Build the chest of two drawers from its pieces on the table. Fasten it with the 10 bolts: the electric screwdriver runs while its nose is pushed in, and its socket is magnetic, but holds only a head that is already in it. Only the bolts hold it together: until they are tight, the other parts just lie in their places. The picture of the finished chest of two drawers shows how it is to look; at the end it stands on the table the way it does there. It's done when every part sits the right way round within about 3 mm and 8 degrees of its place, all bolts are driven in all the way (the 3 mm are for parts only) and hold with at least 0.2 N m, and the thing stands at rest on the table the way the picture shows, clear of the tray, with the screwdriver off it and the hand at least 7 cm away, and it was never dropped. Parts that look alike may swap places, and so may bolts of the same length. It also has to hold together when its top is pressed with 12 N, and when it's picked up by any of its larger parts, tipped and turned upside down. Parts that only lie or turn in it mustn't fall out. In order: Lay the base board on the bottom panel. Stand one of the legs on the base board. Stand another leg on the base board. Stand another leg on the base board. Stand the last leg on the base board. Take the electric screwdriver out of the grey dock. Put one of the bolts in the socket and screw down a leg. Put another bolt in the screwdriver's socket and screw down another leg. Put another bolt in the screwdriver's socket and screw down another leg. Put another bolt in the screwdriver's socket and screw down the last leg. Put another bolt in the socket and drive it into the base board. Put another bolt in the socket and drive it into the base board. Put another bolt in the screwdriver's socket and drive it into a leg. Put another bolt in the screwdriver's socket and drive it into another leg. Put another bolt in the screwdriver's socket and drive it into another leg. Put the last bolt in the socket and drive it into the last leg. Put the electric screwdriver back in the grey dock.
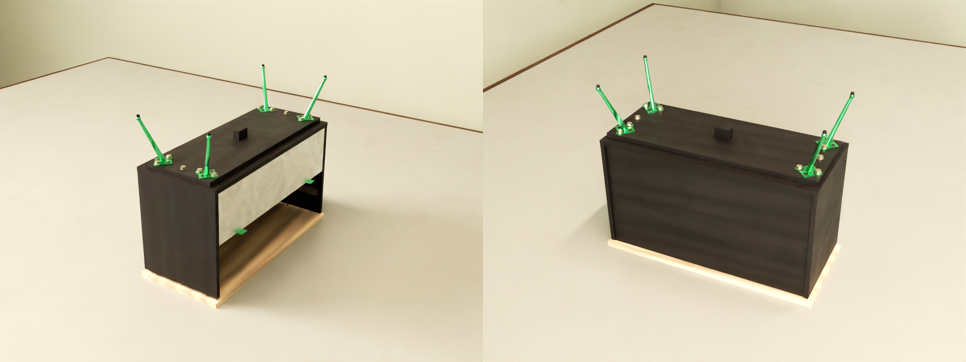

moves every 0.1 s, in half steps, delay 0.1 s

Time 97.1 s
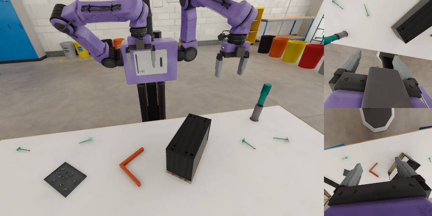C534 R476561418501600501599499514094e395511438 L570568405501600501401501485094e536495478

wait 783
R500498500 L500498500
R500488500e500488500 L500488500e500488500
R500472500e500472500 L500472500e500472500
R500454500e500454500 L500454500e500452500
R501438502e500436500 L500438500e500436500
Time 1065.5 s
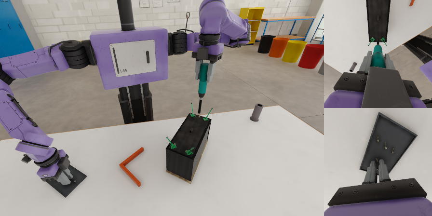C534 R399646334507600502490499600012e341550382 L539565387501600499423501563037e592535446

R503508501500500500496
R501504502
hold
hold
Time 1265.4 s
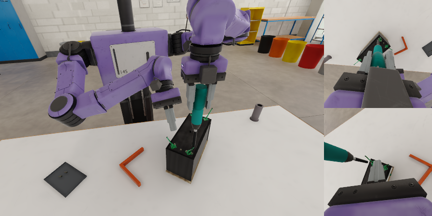C534 R505588340517577439403524503000e420573353 L522563336501600500400501493037e567523406

R405442454525572468500
R402450459525574468500
R404456462523574468500
R405462466521576469500
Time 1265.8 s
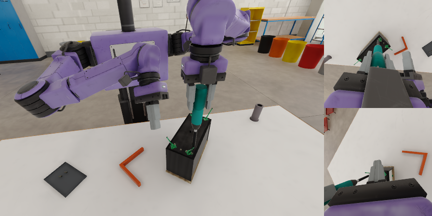C534 R488578332508583445420538546000e405554346 L522563336501600500400501493037e567523406

R406470468520576472500e423444500
R407476472518576472500
R406482474516576473500
R405488479516576473500e424462513
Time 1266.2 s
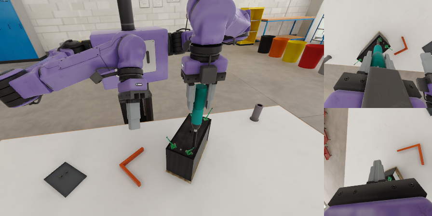C534 R476574328501587451447543573000e396547346 L522562336501600500400501493037e567523406

R404492481514578474500
R405494485514578474500
R406498487510578475500e426476525
R409502490510576475500
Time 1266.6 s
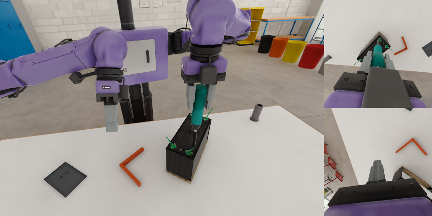C534 R461573326495591458488541590000e384542348 L522563336501600500400501493037e567522405

R410508492509578478500
R411512496509578478500
R410518498507578478500e433494537
R411522502507578478500
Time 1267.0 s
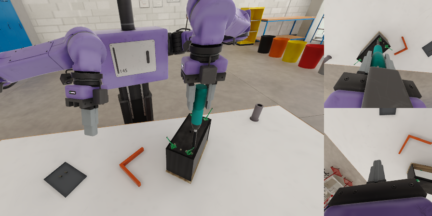C534 R447575324491593465532536588000e372539353 L522563336501600500400501493037e567523406

R410528505506578481500
R412532508506578481500
R414538510504578482500e439512548
R417544513504580482500
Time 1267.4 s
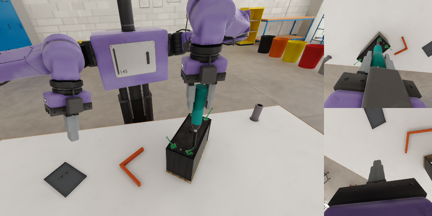C534 R432580325488596474573526563000e359539362 L522563336501600500400501493037e567523406

R419548512503580484500
R421550511503580484500
R423554511503580484500
R426558514501580485500
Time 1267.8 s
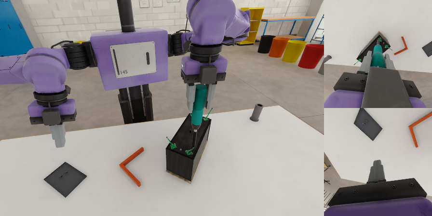C534 R421587327487597480593519532000e352541368 L522563336501600500400501493037e567523406

R428564518502580487500
R428568519502578487514
R429572521502578487506
R429576521500580487494
